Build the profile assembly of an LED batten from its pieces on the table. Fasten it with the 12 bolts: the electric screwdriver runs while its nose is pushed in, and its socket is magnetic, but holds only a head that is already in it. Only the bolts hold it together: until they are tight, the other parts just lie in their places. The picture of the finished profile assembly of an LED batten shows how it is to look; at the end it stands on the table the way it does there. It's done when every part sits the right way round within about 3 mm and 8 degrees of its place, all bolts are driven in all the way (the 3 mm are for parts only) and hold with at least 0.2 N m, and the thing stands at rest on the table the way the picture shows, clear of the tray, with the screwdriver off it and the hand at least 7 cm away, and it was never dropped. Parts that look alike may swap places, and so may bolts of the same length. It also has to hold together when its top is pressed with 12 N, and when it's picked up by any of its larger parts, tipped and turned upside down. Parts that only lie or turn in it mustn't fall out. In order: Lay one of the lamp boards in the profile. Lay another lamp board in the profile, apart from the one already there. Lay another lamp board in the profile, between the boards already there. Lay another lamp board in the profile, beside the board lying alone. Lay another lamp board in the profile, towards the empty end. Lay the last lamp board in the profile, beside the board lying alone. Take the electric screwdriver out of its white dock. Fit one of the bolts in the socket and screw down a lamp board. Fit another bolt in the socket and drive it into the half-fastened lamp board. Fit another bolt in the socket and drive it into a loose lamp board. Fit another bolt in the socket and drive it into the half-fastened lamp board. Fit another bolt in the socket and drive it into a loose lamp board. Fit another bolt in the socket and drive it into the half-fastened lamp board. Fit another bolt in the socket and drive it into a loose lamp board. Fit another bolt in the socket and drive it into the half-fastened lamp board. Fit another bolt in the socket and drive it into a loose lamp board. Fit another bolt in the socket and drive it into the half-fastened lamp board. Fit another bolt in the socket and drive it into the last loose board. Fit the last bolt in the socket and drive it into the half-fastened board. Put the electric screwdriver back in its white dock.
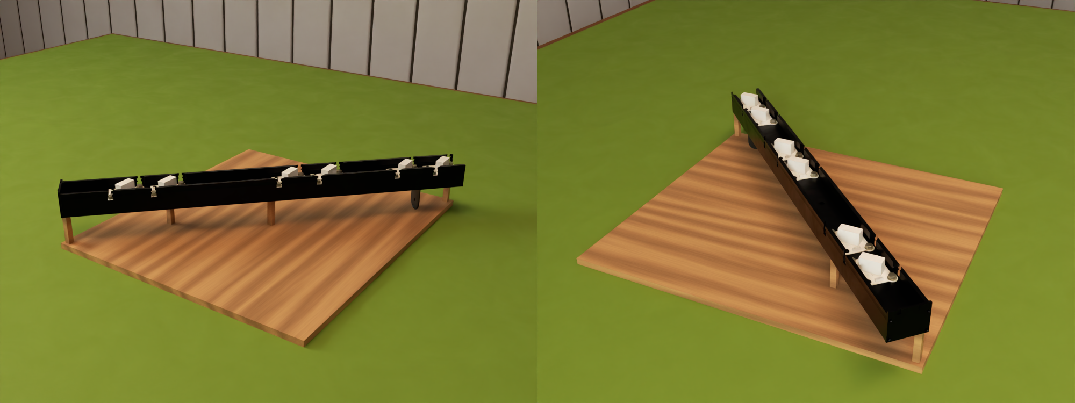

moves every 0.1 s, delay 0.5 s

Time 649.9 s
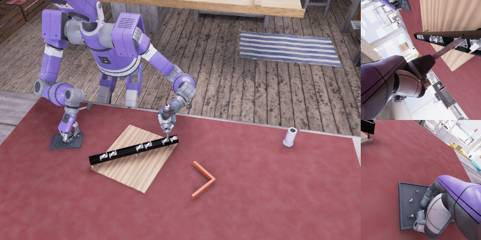C544 R369769494502600501453502412003t517533607i518560608m506543574r490540566e322741560 L489726464510521403599485507000t537435602i519465572m505466570r491470567e496735578

Lt497492494
Rt500504499i500498499 Lr499488484
Rt500504499
Rt501501499i501497498
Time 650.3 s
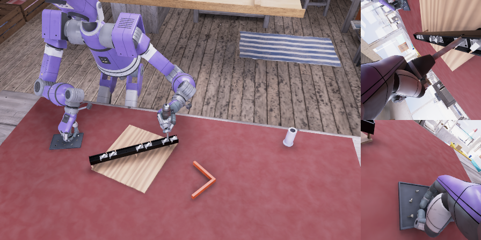C544 R369769494502600501453502412000t517537607i519555608m506543574r490540566e322741560 L489726465510521403598484507000t537435602i519465572m505466570r491470566e496736578

Rt501502498i501495497m500500498r500500497 Lt497493496i503492483
R500500500m500500497 Lr500488483
R500498500t500503498m500500497r500500497
R501495499m500500497r500500497
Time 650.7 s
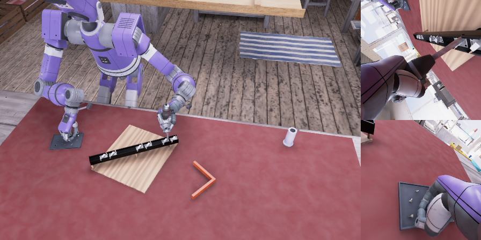C544 R369769494502600501453502412000t517540606i519552608m506543574r490540566e322741560 L489726465510521403598484507000t536434601i519465572m505466570r491470566e496736578

R501492499m500500497 Lt497493496
R499489501m500500497r500500497
R497485502m500500497r500501497
R496483501m500500497
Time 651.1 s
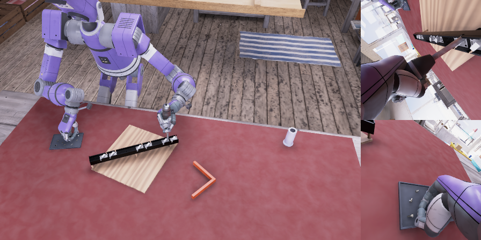C544 R369769494502600501453502412000t518539606i519551608m506543571r490540563e322741560 L489726465510520403598484507000t536434601i520465572m505466570r491470566e496736578

R496483500m500501498
R498489500r500501499
R500495500m500501499 Lt497493496
hold
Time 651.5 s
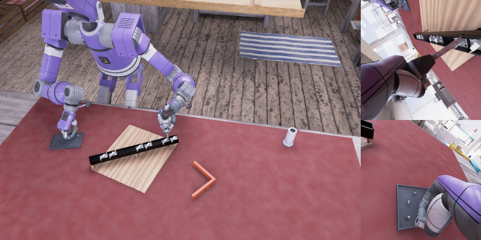C544 R369764495502600501453502412000t518540606i519551608m506543568r490540560e322741559 L489726465510520403598484507000t536434601i520465572m505466570r491470566e496736578

hold
hold
hold
R500501499t500500499i500501499m500500502r500499503 Lt498493496r499488483
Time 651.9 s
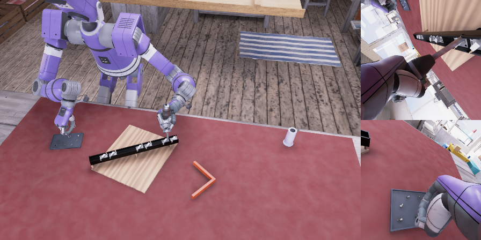C544 R367758495502600501453502412000t518540606i519551608m506544565r490542558e321739557 L489726465510520403598484507000t536435601i520465572m505466570r491470566e496736578

Rt500496500i499507500m500499507r500498506
Rt500494501i499509501m500499505r500498507
Rm500500503r500499506 Li502492483
Rm500500502
hold
Rm500500502
Rm500500502
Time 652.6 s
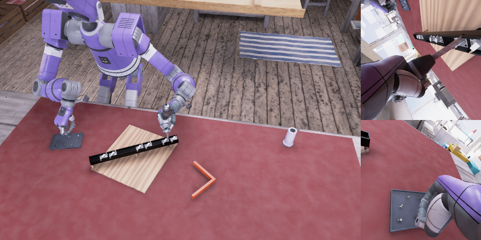C544 R367758495502600501453502412000t517539605i519553607m506544567r490541560e322739557 L489726465510520403598484507000t537435602i520465572m505466570r491470566e496736578

Rm500500502
Rm500500502
hold
hold
hold
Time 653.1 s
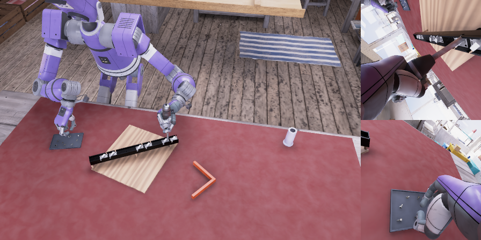C544 R367758495502600501453502412003t517534606i518560608m506543574r490540566e322739557 L489726465510520403598484507000t537435602i520465572m505466570r491470566e496736578

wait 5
L500502499
hold
L500503499
hold
Lr498488483
hold
hold
Lt497492496
hold
hold
L501502500r499488484
L501501500
L500500500
L500499501
L500499501
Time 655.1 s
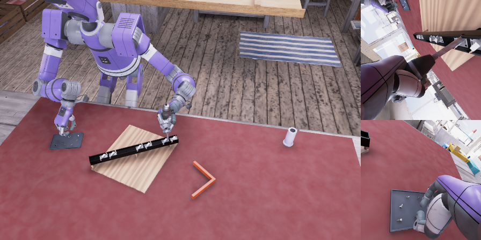C544 R367758495502600501453502412003t517534606i518560608m506543574r490540566e322739557 L489726465510521403598484507000t537435603i520465572m505466570r491470566e496736578

Lr500488484
Lt497492494
hold
hold
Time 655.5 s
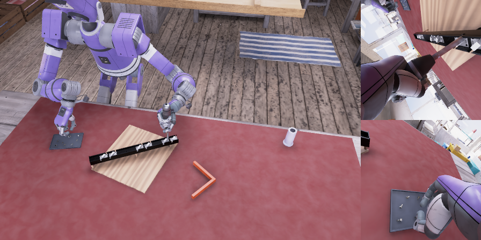C544 R367758495502600501453502412003t517534606i518560608m506543574r490540566e322739557 L489725465510520403598484507000t537435603i520465572m505466570r491470566e496735578

L500501500
L500503499500501500500
L500503498500502500500
Lr499488483
L500502499
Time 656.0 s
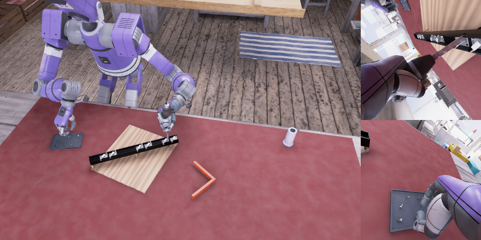C544 R367758495502600501453502412003t517534606i518560608m506543574r490540566e322739557 L489725465510519402598484507000t537435602i520465572m505466570r491470567e495736579

L500503499499500499500t497493496
hold
hold
hold
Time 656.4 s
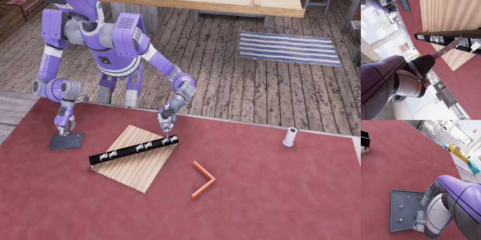C544 R367758495502600501453502412003t517534606i518560608m506543574r490540566e322739557 L488725465509520402599484506000t537434601i520465572m505466570r491470567e496735578

hold
hold
hold
hold
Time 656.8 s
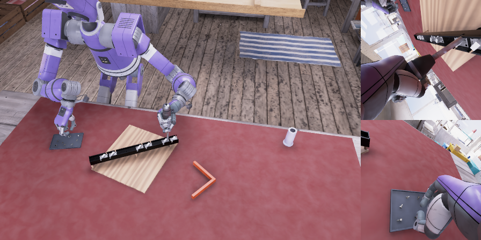C544 R367758495502600501453502412003t517534606i518560608m506543574r490540566e322739557 L488726465509520402599484506000t537434601i520465572m505466570r491470566e496735578

hold
hold
hold
hold
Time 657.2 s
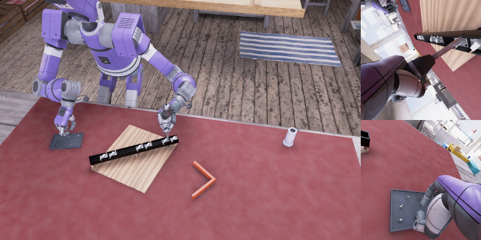C544 R367758495502600501453502412003t517534606i518560608m506543574r490540566e322739557 L488726465509520403599484506000t537434601i520465572m505466570r491470566e496735578

L500502499
hold
hold
L501503499
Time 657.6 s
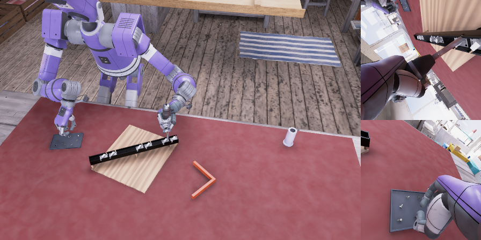C544 R367758495502600501453502412003t517534606i518560608m506543574r490540566e322739557 L488726465509520403599484506000t537435601i520465572m505466570r491470566e496735578

hold
L500502499r498488483
hold
hold
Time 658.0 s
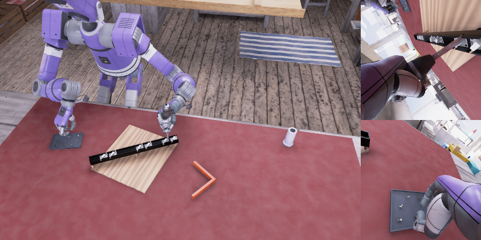C544 R367758495502600501453502412003t517534606i518560608m506543574r490540566e322739557 L488726465509520403599484506000t537435601i520465572m505466570r491470566e496735578

hold
L500502499
Li501492483
Lr499488483
